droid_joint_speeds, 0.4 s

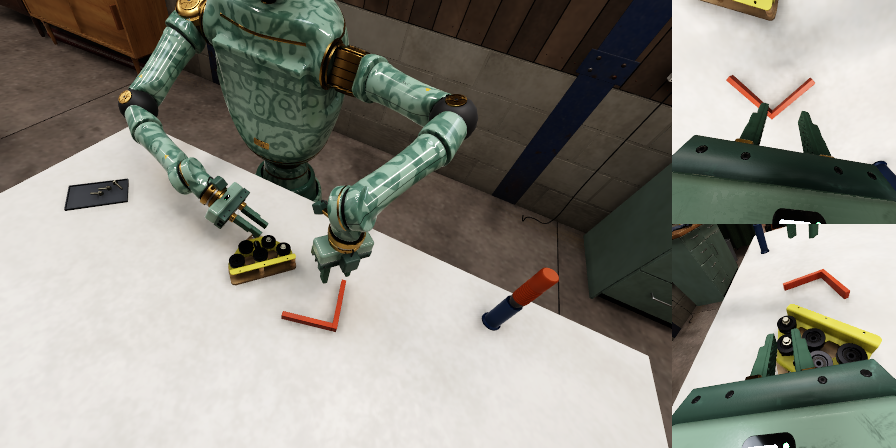R joints 68 7 -83 81 -90 37 -58, 447 201 82, -9 90 -43, 100 10 0, 22. L joints 125 67 -126 95 -108 89 -133, 497 435 132, 0 0 -100, -76 65 0, 43. Torso joints 252. Base. Camera 852 522 711, -63 -19 -75, -44 89 14

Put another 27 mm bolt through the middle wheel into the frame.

[0.52, 0.48, -0.30, 0.47, -0.33, 0.37, 0.34, 0.80, 0.00, 0.00, 0.00, 0.00, 0.00, 0.00, 0.00, 0.61, 0.000, 0.000, 0.000, 0.000]
